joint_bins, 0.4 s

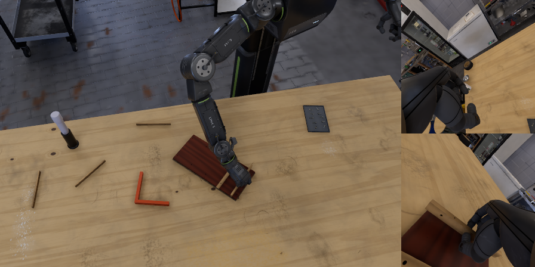R joints 62 78 -113 81 13 11 68, 434 -474 29, 8 4 -100, 94 32 9, 0, tips 15 31 90, 16 46 92, 6 38 54, -9 36 48, -18 35 44. L joints 141 30 -101 118 99 -81 87, 410 37 509, 0 1 -100, -100 0 0, 11, tips 14 -23 90, 14 -56 92, 5 -36 62, -9 -34 55, -18 -33 50. Torso joints 777. Base. Camera 813 -899 1200, -47 29 -84, 51 86 1

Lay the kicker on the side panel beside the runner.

110 128 147 129 139 122 112 0 128 128 128 128 128 128 128 128 128 128 128 128 128 128 128 128 128 128 128 128 128 128 35 128 128 128 128 128 128 128 128 128 128 128 128 128 128 128 128 128 128 128
